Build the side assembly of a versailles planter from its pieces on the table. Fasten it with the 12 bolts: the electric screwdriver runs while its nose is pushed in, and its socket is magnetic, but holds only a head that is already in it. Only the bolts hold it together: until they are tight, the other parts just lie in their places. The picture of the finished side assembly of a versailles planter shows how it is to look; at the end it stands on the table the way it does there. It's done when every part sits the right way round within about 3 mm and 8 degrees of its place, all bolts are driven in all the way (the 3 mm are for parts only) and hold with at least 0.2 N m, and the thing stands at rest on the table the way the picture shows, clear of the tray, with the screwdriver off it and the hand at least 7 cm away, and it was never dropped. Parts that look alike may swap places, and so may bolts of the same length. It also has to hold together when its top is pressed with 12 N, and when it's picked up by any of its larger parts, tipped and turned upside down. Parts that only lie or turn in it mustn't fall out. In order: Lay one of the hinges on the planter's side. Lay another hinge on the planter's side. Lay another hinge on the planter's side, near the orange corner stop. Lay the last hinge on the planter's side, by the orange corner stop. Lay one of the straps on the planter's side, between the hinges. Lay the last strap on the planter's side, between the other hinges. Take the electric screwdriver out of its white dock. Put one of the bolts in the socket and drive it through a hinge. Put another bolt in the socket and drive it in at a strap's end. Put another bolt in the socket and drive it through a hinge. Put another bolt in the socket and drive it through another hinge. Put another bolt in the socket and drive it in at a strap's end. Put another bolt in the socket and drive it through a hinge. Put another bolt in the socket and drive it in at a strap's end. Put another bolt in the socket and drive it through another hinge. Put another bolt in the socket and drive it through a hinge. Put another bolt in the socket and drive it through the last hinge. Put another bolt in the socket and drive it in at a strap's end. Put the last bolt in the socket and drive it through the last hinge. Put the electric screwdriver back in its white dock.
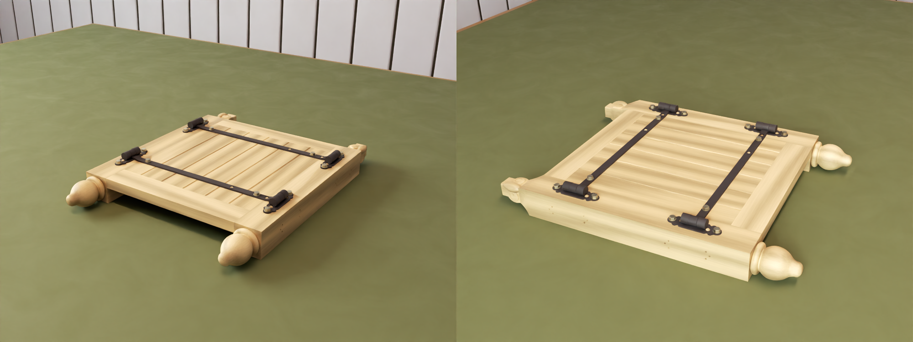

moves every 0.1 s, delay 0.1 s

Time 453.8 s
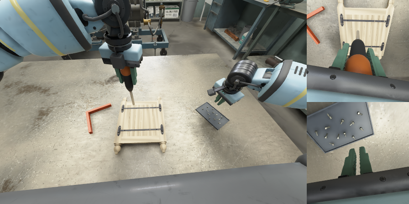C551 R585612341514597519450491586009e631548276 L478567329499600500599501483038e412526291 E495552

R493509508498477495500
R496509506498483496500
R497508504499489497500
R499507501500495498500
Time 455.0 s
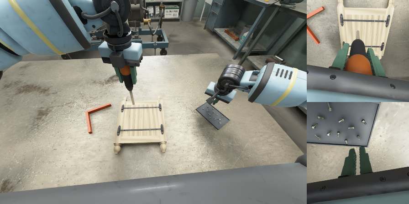C551 R582617345516596521420500559009e627549280 L478566329499600500599501483038e412526291 E495552

hold
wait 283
R499504500500499500500
R497508500500498500500
R495512500500497500500
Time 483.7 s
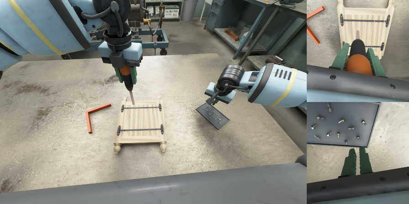C551 R582619345516596521419500559009e627549280 L478566329499600500599501483038e412526291 E495552

R495513500500497500500
R497512500
R499508500
R500505500
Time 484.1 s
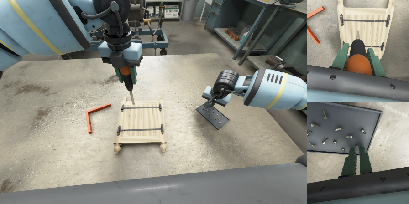C551 R580624345515596522417500556009e626551281 L478566329499600500599501483038e412526291 E495552

R500503500
R500502500
hold
hold
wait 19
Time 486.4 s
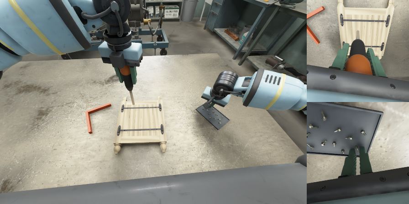C551 R580624345515596522417500556009e625552282 L478566329499600500599501483038e412526291 E495552

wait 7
R500502500500499500503
R500502500500499500503
R500502500500500500497
hold
hold
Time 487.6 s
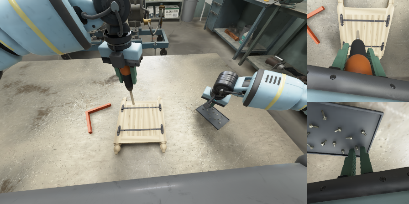C551 R580624345515596522417500556004e625552282 L478566329499600500599501483038e412526291 E495552

R501502500499500500495
hold
hold
hold
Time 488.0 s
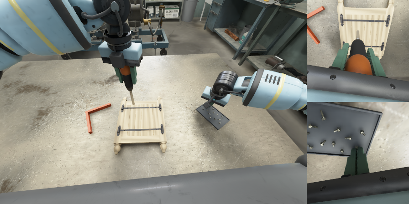C551 R580624345514597521417500556002e625552282 L478566329499600500599501483038e412526291 E495552

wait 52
R501501499
R501496499
R499491500500501501500
R493484501499502505500
R484482501497504510500
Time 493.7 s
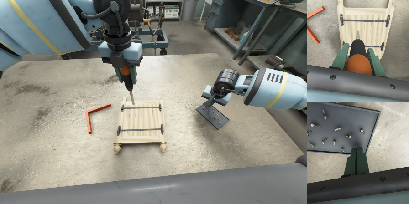C551 R579622345513597521417499556002e626551281 L478566329499600500599501483038e412526291 E495552

R472485502495508517500
R461490503492511522500
R456492502490512525500e491504508
R456492503489513526500
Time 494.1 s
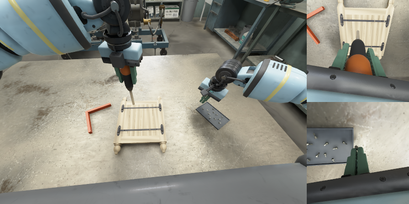C551 R565616346488599511428484568002e624551283 L478566329499600500599501483038e412526291 E495552

R456492503487513526500
R455493502485512526500
R455492502484511525500
R455491503482510524500
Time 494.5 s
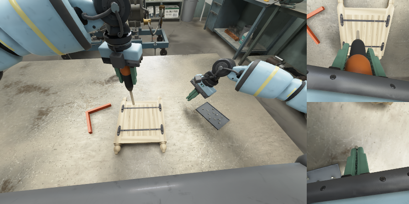C551 R546613347452588497451476584002e619556287 L478567329499600500599501483038e412526291 E495552

R455490503481509523500
R456490503480509522500
R458492500481507520500
R461496498483505517500e476518507
